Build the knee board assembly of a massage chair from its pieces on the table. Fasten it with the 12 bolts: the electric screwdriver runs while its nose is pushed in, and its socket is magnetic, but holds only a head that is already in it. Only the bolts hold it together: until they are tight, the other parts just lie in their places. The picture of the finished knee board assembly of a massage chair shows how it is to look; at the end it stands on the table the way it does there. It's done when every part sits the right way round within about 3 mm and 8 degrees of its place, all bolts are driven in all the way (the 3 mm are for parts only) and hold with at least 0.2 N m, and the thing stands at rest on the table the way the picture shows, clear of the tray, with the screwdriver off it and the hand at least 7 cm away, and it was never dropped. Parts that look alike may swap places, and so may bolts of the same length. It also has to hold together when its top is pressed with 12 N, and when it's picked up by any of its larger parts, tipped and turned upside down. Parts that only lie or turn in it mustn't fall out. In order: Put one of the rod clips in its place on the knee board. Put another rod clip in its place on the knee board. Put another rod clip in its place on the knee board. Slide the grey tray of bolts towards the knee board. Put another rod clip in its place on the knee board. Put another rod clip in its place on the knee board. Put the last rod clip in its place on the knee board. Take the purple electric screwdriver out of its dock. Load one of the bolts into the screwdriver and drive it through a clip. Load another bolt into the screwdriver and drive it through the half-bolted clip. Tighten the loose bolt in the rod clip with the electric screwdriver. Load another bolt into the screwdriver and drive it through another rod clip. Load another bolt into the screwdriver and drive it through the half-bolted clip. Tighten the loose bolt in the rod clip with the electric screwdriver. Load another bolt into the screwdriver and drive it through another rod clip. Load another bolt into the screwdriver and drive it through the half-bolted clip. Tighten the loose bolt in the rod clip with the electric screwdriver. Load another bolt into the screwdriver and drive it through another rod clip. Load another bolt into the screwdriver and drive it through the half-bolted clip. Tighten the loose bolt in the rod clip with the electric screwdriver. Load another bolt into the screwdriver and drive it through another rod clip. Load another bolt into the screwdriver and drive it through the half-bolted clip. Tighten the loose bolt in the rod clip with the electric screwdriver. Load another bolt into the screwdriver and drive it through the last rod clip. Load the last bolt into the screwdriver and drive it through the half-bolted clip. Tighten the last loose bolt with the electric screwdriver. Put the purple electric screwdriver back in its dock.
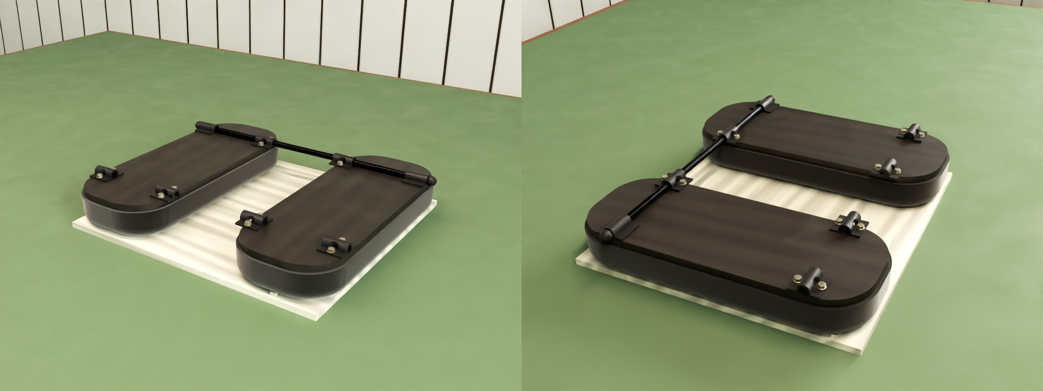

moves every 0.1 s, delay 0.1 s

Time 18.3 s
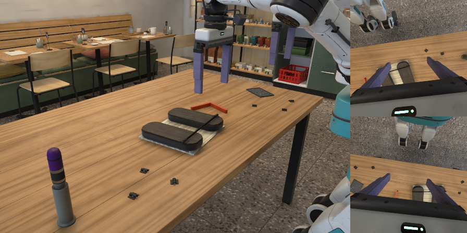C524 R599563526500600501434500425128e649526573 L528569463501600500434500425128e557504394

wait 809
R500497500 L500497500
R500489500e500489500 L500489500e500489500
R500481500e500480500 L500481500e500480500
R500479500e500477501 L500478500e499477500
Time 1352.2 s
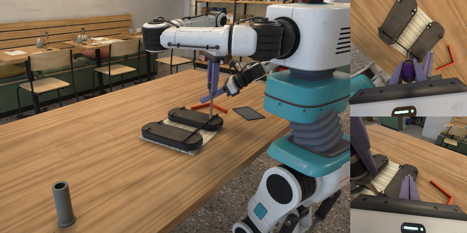C524 R525617553417552520523500597002e640565583 L536593528499600500476500597032e485533475

R481524493502495508500
R492525496
R498522499500500501500
R499517501
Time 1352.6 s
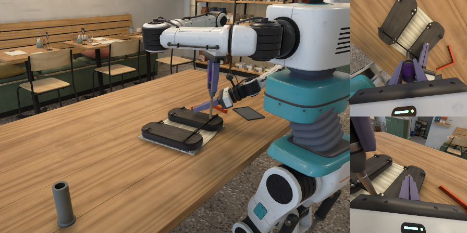C524 R520627551413546517519500598002e639574578 L536593528499600500476500597032e485533475

R500510501
hold
hold
hold
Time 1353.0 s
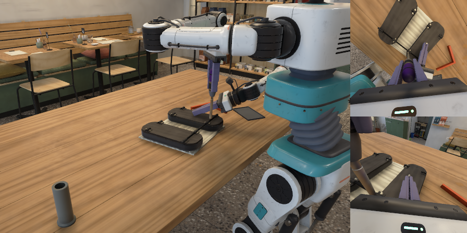C524 R520628551412544517519500598002e640575577 L536593528499600500476500597032e485533475

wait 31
L500496501500501500500
L499489502500503500500
L497482504500507500500
L495478506500512500500
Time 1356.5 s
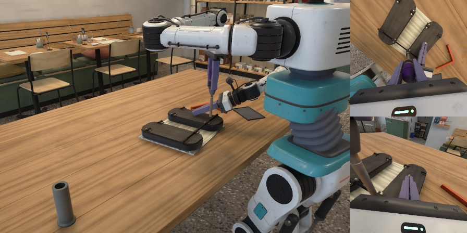C524 R520628551412544517519500598002e640575577 L536589529499600500481500598032e485531475

L493477511500515500500
L489479515500517500500
L486483519500517500500
L484488521500517500500
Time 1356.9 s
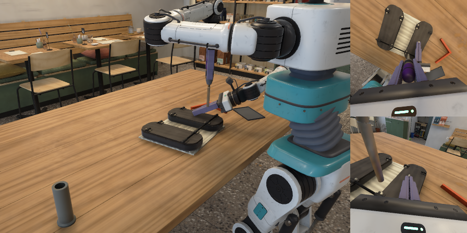C524 R520628551412544517519500598002e640575577 L531580535499600500505500600032e486527478

L484493522501518500500
L483498523501518501500
L484504522500518501500
L486510519500517500500
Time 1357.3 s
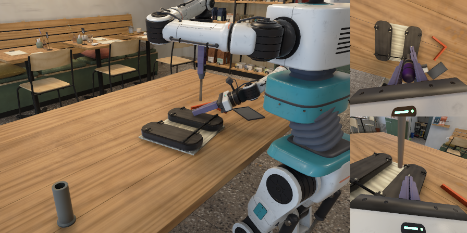C524 R520628551412544517519500598002e640575577 L524579545499600500532501595032e488528482

L488514515501515500500
L492517510501512500500
L496516506501509500500
L498515503500505500500
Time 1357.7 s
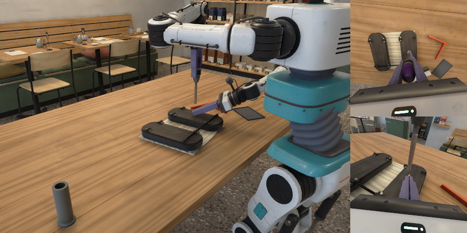C524 R520628551412544517519500598002e640575577 L520586550499600501549500587032e488531483

L499510501
L500505501
L500501500
hold
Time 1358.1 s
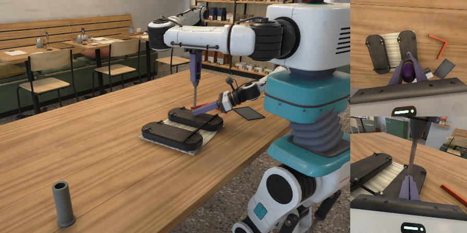C524 R520628551412544517519500598002e640575577 L520589550499600501551500586032e489533483

hold
hold
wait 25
L498501502
L495502503
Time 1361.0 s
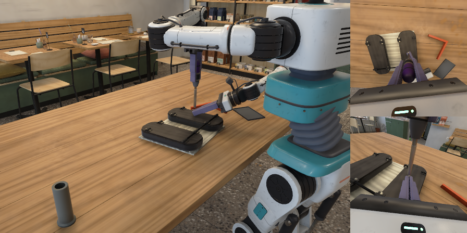C524 R520628551412544517519500598002e640575577 L520589550499600501551500586032e488533483

L495504503
L496505502
R502505501 L498504501
L499503500
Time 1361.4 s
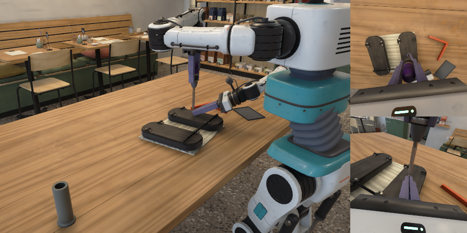C524 R520628551412544517519500598002e640575577 L518591551499600500551500586032e489534483

L500502500
L500502500
L499501501
L498501501
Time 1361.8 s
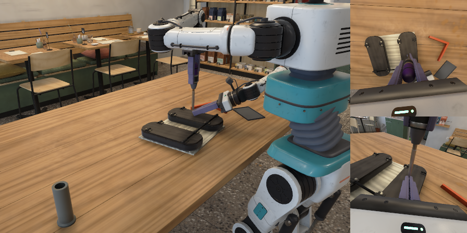C524 R520628551412545517519500598002e640575577 L518592551499600500551500586032e489534483

hold
L499501499
L500500498
L501500497500500501500
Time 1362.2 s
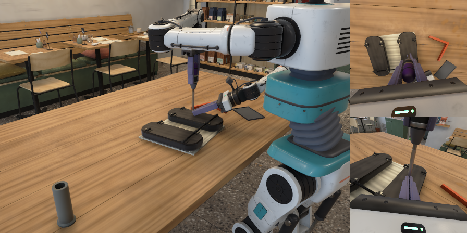C524 R520628551412545517519500598002e640575577 L518592551500600501551499586032e488534482

L501500498499497501500
L501500500499493501500e501496503
Re498497501 L502501502499491500500
L502501503499490500500
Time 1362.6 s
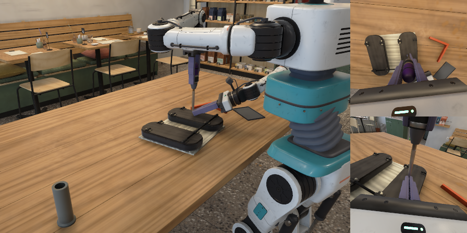C524 R520628551412545517519500598002e640576577 L518592551498600501546499589032e488534482

L501501502499496500500
L499501501500506499500
L497501501501513499500
L496501500501516499500
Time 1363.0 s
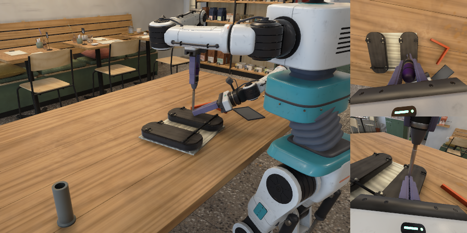C524 R520628551412545517519500598002e639575577 L518592551498600500545501589032e489533483

L498501500501516500500
L499501500500513501500
L500499500500502501500
L500499500500491501500
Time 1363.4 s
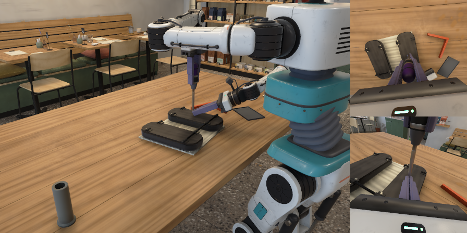C524 R520628551412545517519500598001e639575577 L518593551499600501562500579032e488533483

L500499500500491500500
L500499500500496500500
hold
hold
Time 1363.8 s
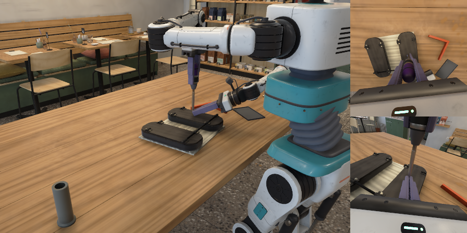C524 R520628551412545517519500598002e639575577 L518593551499600501554500584032e488533483

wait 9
R502505501500500498514
R502505501500500498507
hold
hold
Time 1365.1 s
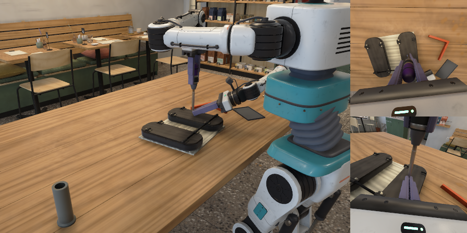C524 R520628551412545517518499598005e639574577 L518593551499600501554500584032e488533483

hold
hold
hold
hold
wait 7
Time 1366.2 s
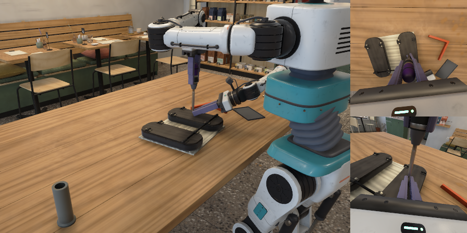C524 R520628551412545517518499598007e639574577 L518592551499600501554500584032e488533483

hold
hold
hold
hold
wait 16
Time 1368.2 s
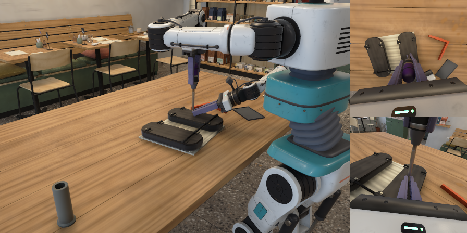C524 R520628551412545517518499598007e639574577 L518592551499600501554500584032e488533483

hold
L500494500
L499487502
L495487513
L490493524
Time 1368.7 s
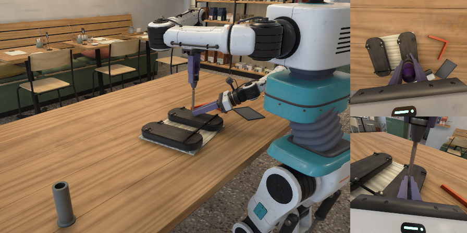C524 R520628551412545517518499598007e639574577 L518589552499600501554500584032e489532484

L487499529
L487502528
L490505523
L492507519
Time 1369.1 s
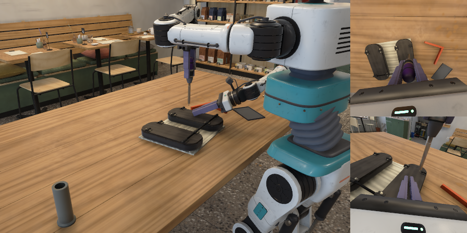C524 R520628551412545517518499598007e639574577 L513589563499600500554500584032e494532493

L494508512
L498509505
L500506501
hold
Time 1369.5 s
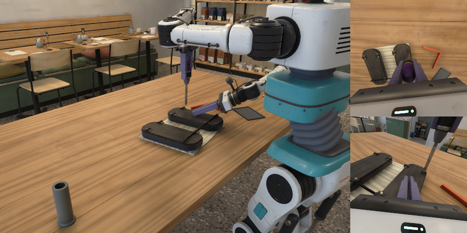C524 R520628551412545517518499598007e639574577 L511593567499600501554500584032e496533495

hold
hold
hold
hold
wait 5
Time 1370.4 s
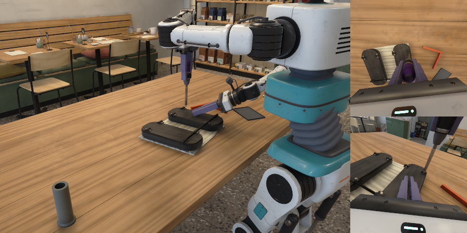C524 R520628551412545517518499598007e639574577 L511593568499600501554500584032e496533495

hold
hold
hold
hold
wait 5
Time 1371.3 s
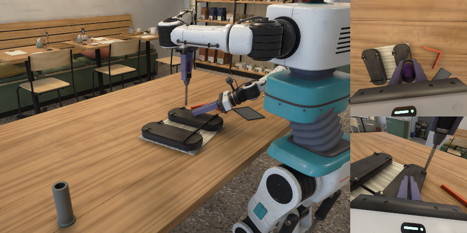C524 R520628551412545517518499598007e639574577 L511593568499600501554500584032e496533495

hold
hold
hold
hold
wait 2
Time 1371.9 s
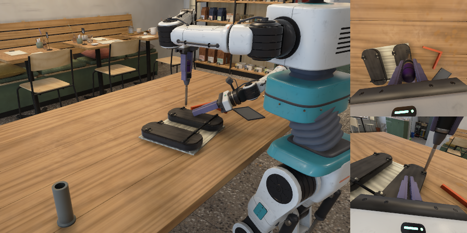C524 R520628551412545517518499598007e639574577 L511593568499600501554500584032e496533495

hold
hold
hold
hold
hold
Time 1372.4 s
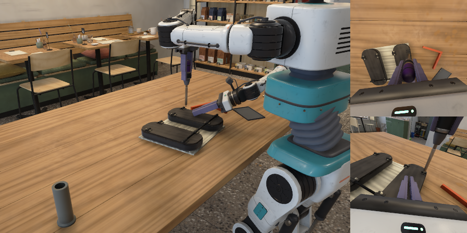C524 R520628551412545517518499598007e639574577 L511593568499600501554500584032e496533495

hold
hold
hold
hold
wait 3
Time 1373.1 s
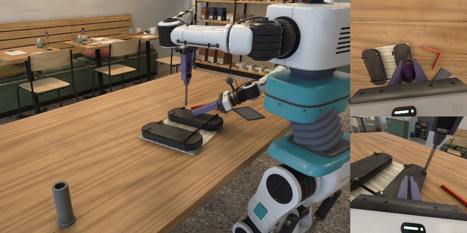C524 R520628551412545517518499598007e639574577 L511593568499600501554500584032e496533495

L498503501
L495508503
L495509503
L498506502
L500503500
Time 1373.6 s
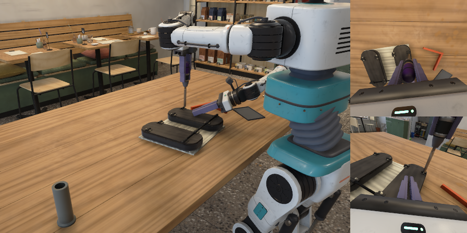C524 R520628551412545517518499598007e639574577 L509596568499600501554500584032e496535495

L500502499
hold
L500502500
hold
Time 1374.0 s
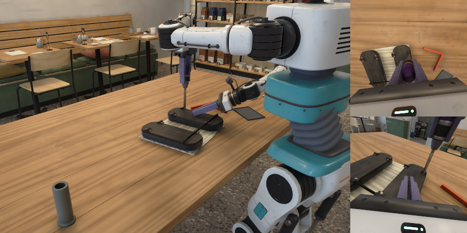C524 R520628551412545517518499598007e639574577 L509597568499600501554500584032e496535495

hold
hold
hold
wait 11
L499499499
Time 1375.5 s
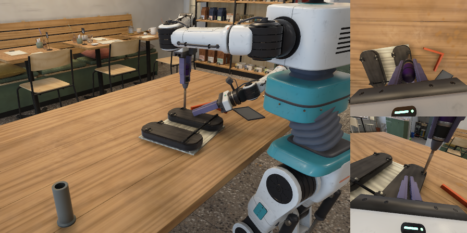C524 R520628551412545517518499598007e639574577 L509597568499600501554500584032e496535495

L499500499
L499501499
hold
L500501500
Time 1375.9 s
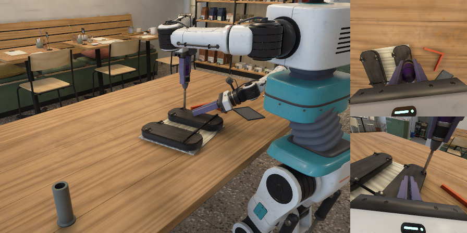C524 R520628551412545517518499598007e639574577 L509597568499600501554500584032e495535494

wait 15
L500501501
L501502502
L501502504
L501502503
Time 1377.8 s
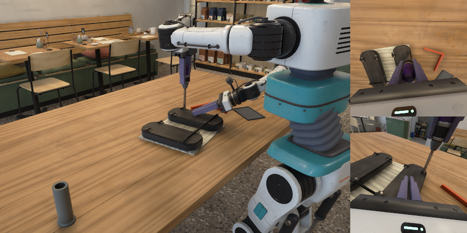C524 R520628551412545517518499598007e639574577 L509597568499600501554500584032e496535495

L501501501
L501501499
L501501497
L500501498
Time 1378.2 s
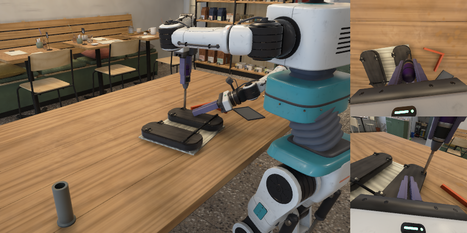C524 R520628551412545517518499598007e639574577 L510598568498600500554501584032e496535495

L499501499
L498501501
L497501501
L498501501
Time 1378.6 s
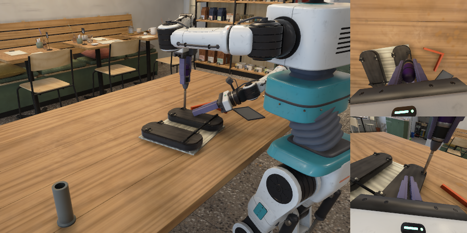C524 R520628551412545517518499598007e639574577 L509598568499600501554499584032e495536494

L499501501
L501501502
L502501502
Le500496501
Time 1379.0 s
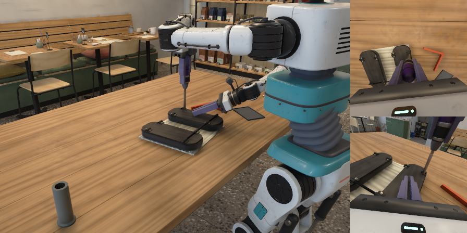C524 R520628551412545517518499598007e639574577 L509598568499600500554500584032e496536495

L500501500
L499501499
hold
hold
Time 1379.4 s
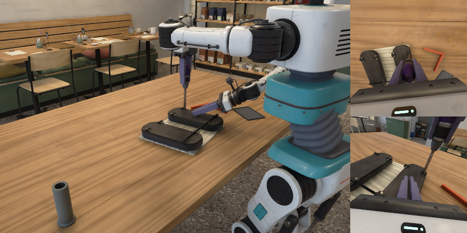C524 R520628551412545517518499598007e639575578 L509598568499600501554500584032e496535495

hold
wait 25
L500503500
L500504500
L500505500
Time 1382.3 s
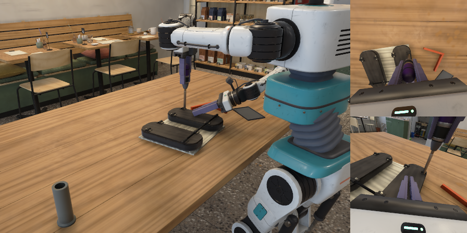C524 R520628551412545517518499598007e639575578 L510598568499600501554500584032e496535495

hold
hold
L500504500
hold
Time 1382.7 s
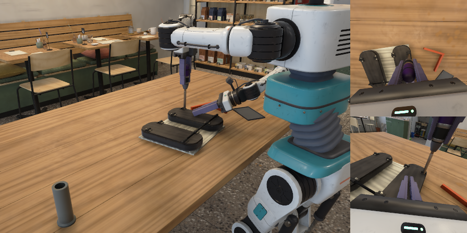C524 R520628551412545517518499598007e639575578 L510598568499600501554500584032e496535495

hold
hold
L499504500
hold
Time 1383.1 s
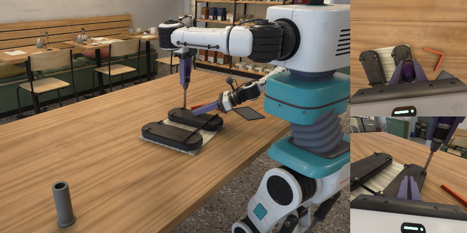C524 R520628551412545517518499598007e639575578 L510598568499600501554500584032e496535495

hold
hold
hold
hold
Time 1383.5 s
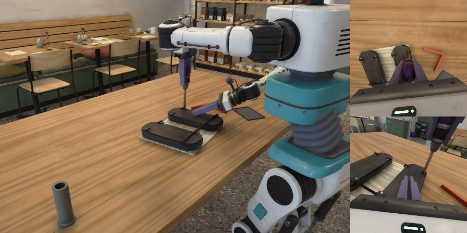C524 R520628551412545517518499598007e639575578 L509598568499600501554500584032e496535495

hold
hold
L500502500
L500500500
